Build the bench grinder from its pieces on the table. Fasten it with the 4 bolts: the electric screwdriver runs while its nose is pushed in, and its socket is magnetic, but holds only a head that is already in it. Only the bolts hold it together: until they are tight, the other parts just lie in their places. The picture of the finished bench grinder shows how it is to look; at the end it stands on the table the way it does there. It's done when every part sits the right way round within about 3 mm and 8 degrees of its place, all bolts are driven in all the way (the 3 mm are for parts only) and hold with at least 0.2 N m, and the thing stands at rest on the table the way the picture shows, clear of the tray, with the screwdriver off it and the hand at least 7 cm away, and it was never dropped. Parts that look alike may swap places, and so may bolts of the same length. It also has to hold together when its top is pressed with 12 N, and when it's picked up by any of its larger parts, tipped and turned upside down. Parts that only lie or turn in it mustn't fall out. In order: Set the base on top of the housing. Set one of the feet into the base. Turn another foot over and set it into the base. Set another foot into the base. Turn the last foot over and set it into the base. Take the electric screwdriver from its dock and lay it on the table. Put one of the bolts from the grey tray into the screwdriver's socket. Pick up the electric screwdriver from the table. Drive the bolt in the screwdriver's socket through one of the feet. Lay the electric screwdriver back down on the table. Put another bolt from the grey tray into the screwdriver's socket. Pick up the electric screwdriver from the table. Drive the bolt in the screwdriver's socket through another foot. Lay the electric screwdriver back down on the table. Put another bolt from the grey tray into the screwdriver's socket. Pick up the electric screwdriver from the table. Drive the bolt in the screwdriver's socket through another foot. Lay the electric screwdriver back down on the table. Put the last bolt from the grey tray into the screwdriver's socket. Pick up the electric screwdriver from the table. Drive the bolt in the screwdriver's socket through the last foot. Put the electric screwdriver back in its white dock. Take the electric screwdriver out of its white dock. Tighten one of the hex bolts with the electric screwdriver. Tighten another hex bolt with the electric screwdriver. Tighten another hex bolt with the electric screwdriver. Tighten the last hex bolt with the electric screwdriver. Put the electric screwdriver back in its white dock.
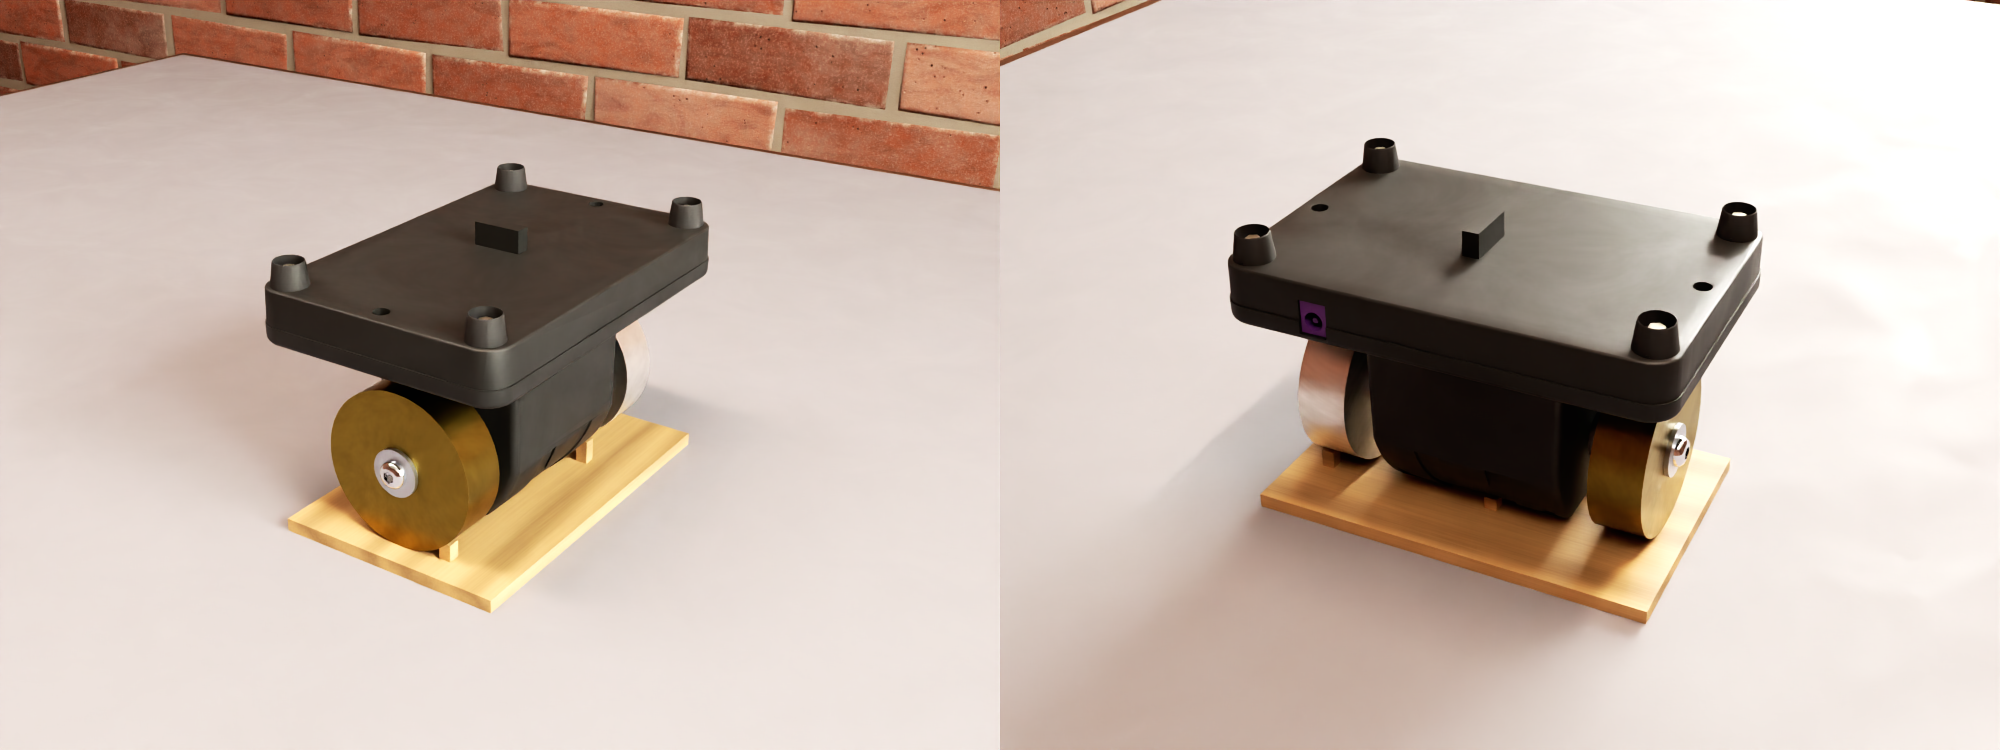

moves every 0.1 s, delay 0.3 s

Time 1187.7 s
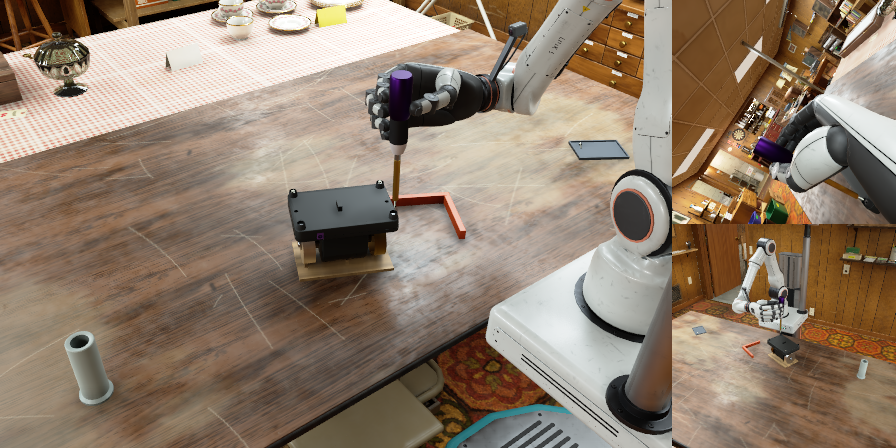C537 R524611476458486411410499543028t521540677i530589678m506589678r482587672l461586655e603544458

hold
hold
hold
hold
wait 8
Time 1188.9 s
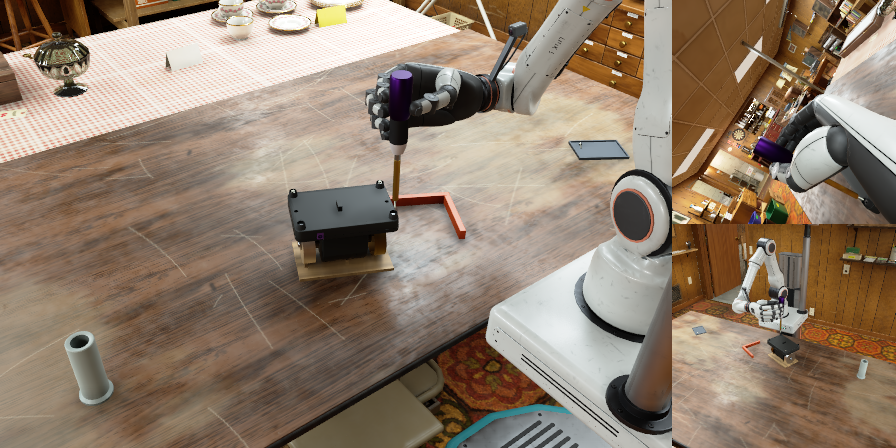C537 R524611476458486411410499543028t521540677i530589678m506589678r482587672l461586655e603544458

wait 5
Rt502534489
hold
hold
Rt502535488
Rr501494498
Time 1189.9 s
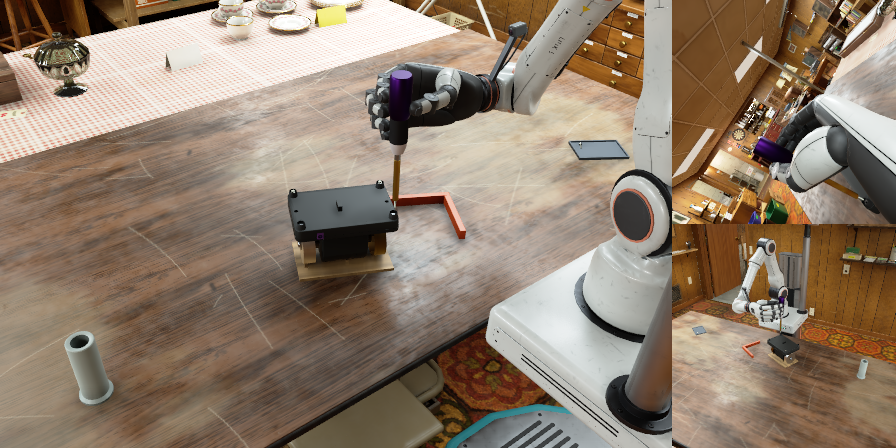C537 R524611476458486411410499543028t521540677i530589678m506589678r482587672l461586655e603544458

hold
hold
hold
hold
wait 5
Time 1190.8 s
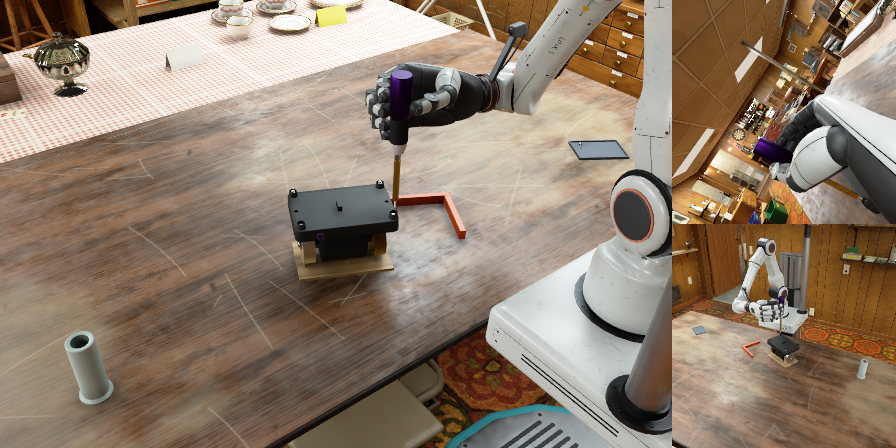C537 R524611476458486411410499543028t521540677i530589678m506589678r482586672l461586655e603544458

hold
hold
hold
hold
hold
Rm500492497
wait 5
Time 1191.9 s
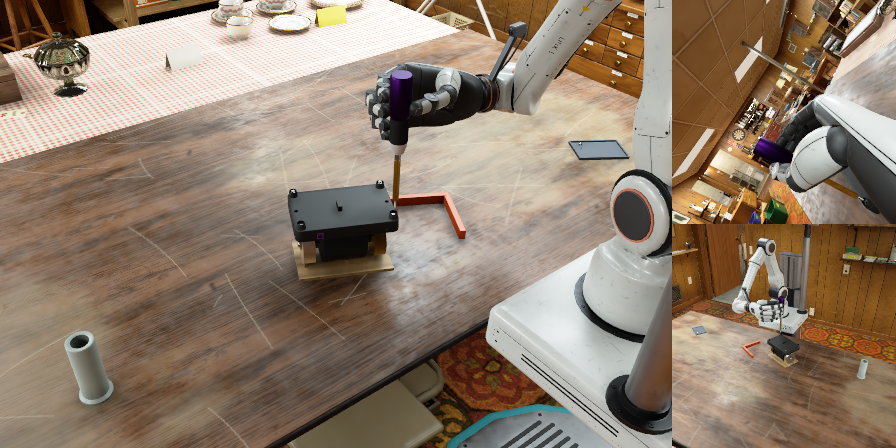C537 R524611476458486411410499543028t521540677i530589678m505589678r482586672l461586655e603544458

hold
R500500499499500501500
R500502499m501492497
R501504499499500501500
R501505500
R501504500499500500500
R501502499
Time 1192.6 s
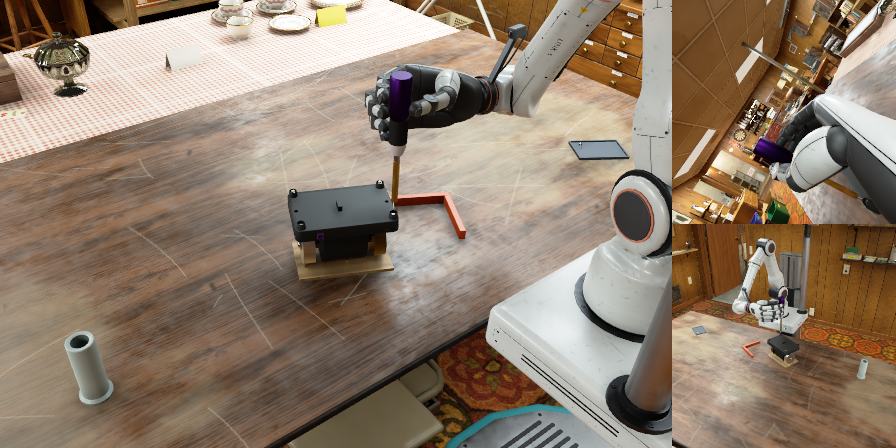C537 R524612475458485411410499543028t521540677i530589678m505589678r482586672l461586655e602545459

R501501499
hold
hold
hold
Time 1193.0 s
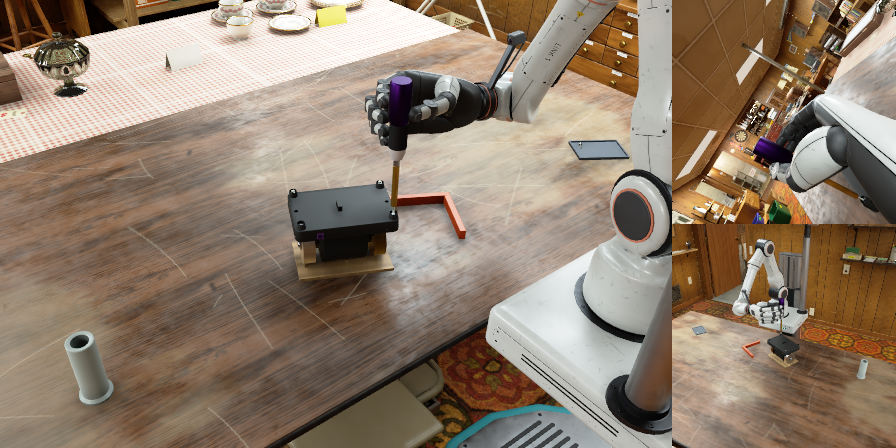C537 R524614476458484411410499543028t521540677i530589678m506589678r482586672l461586655e601545462

hold
hold
Rt503535488
hold
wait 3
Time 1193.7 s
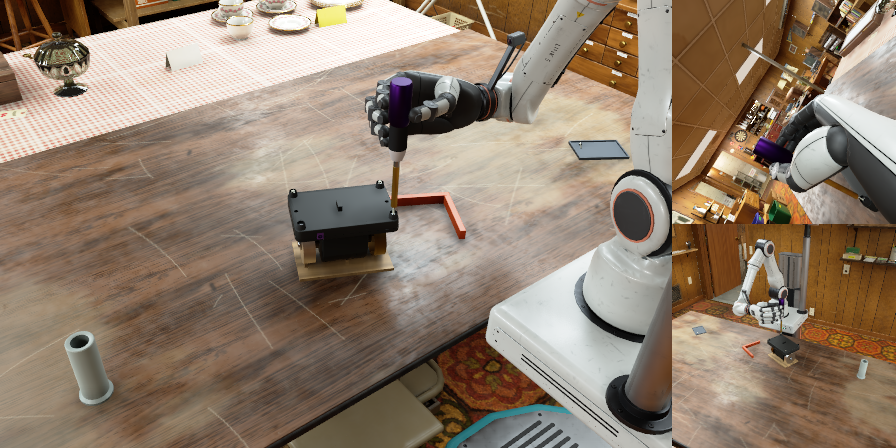C537 R524614476458484411410499543028t521540677i530589678m506589678r482586672l461586655e601546462

hold
hold
hold
hold
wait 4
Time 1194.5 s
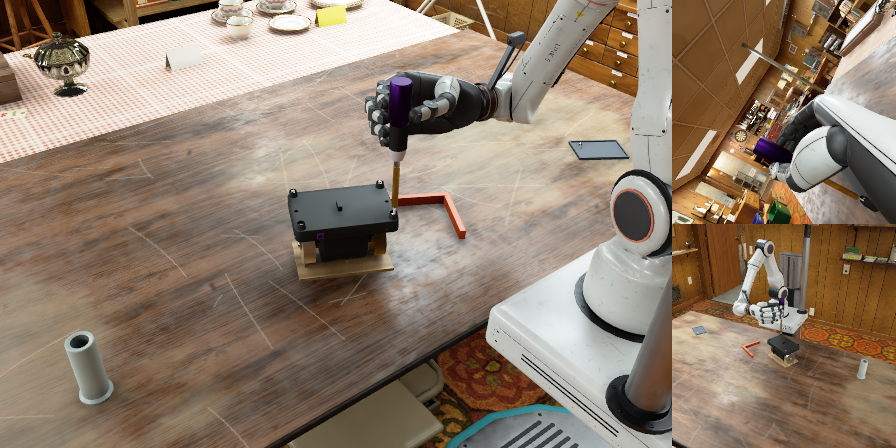C537 R524614476458484411410499543028t521540677i530589678m506589678r482586672l461586655e601546462

hold
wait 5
Rt502535488
hold
hold
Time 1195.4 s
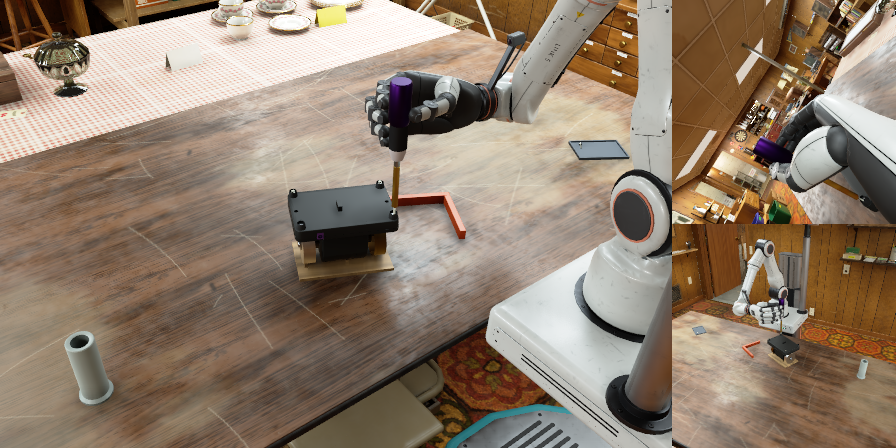C537 R524614476458484411410499543028t521540677i530589678m506589678r482586672l461586655e601546462

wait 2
R500499500
hold
R500500501
R500502500
R501503500
R501502499
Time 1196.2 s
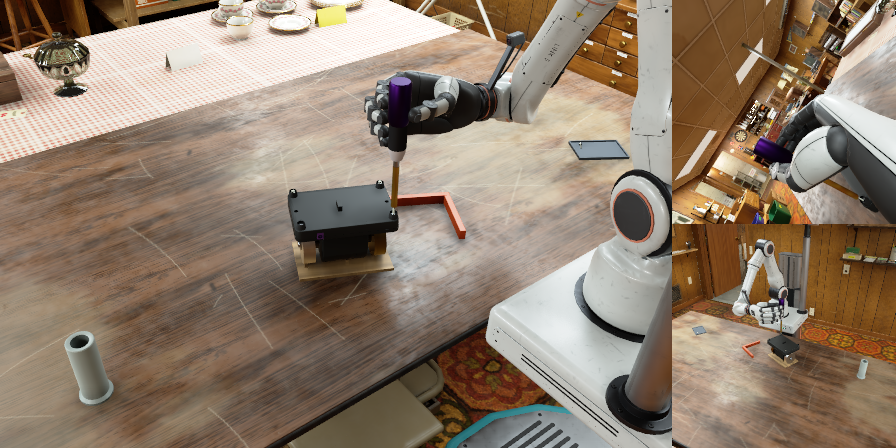C537 R524614476458484411410499543028t521540677i530589678m506589678r482586672l461586655e601546462

hold
hold
hold
hold
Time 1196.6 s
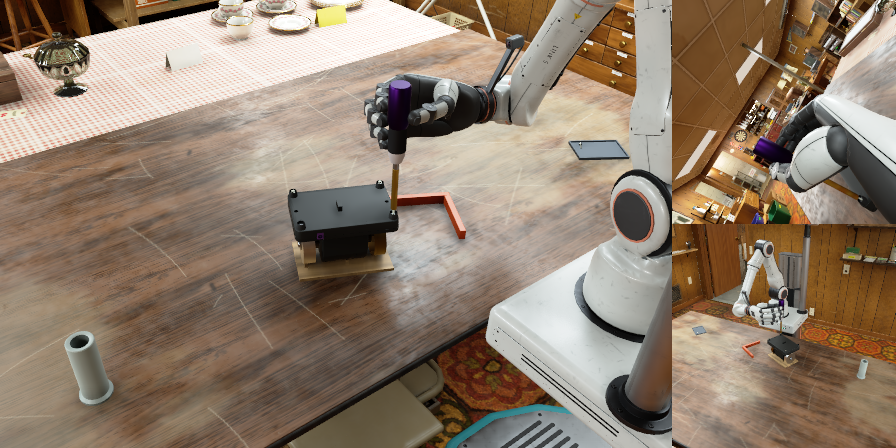C537 R524616476458484411410499543028t521540677i530589678m506589678r482586672l461586655e601546463

hold
hold
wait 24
R500500499
R500502499
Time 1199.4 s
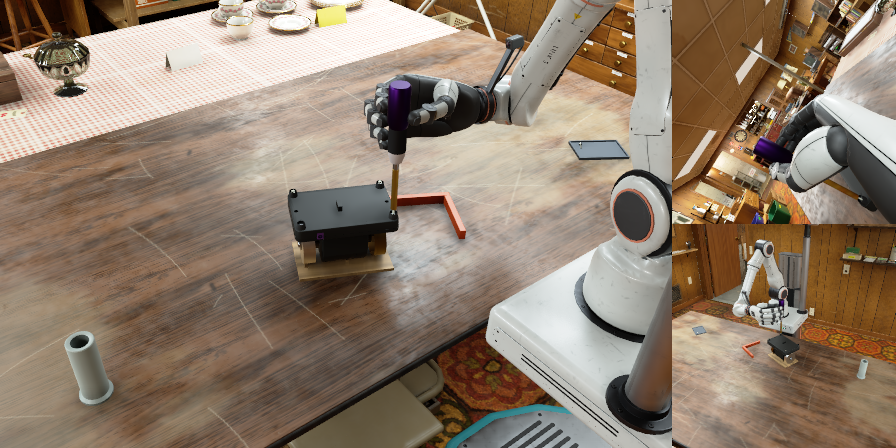C537 R524616476458484411410499543028t521540677i530589678m506589678r482586672l461586655e601546463

R501502500
hold
hold
hold
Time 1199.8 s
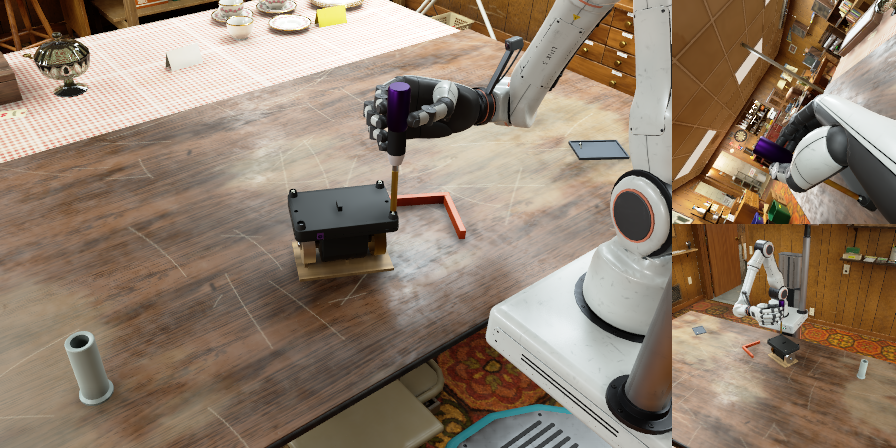C537 R524616476458484411410499543028t521540677i530589678m506589678r482586672l461586655e601546464

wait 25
R500500499
R500501499
R500501499
R501501499
R501502499
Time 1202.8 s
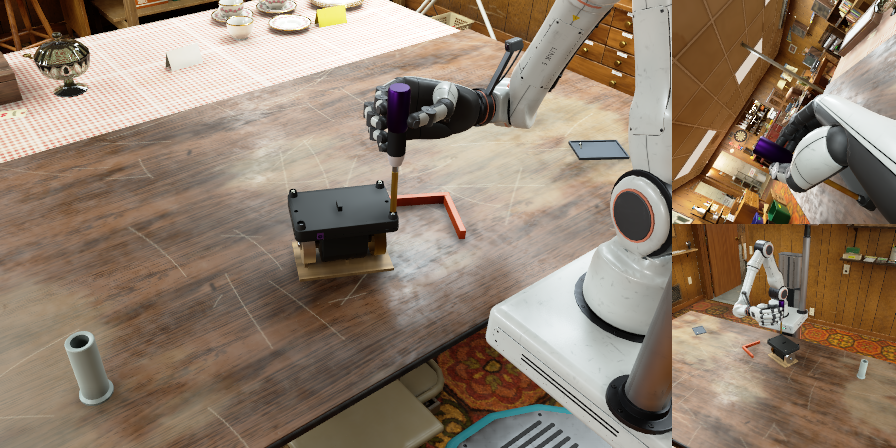C537 R524617476458484411410499543028t521540677i530589678m506589678r482586672l461586655e600547464

R501502499t502535488
Ri499478492m500493498
R501502499
hold
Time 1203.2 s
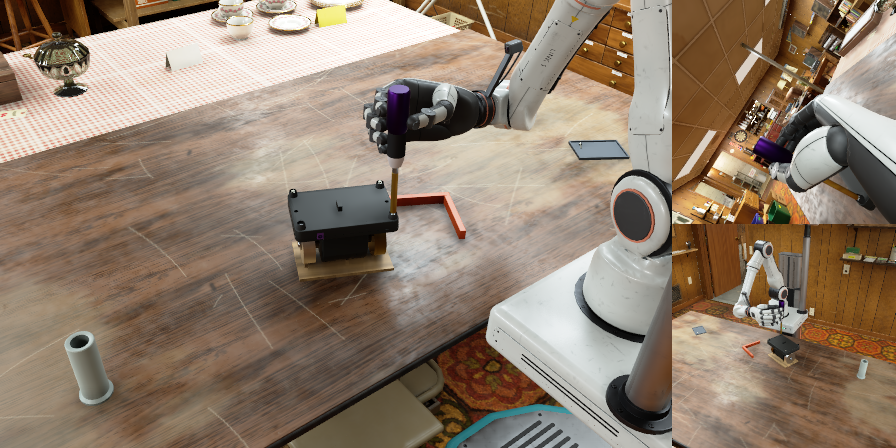C537 R524618476458483411410499543028t522540677i530589678m506589678r483586672l461586655e600547465

hold
hold
hold
hold
R501502499
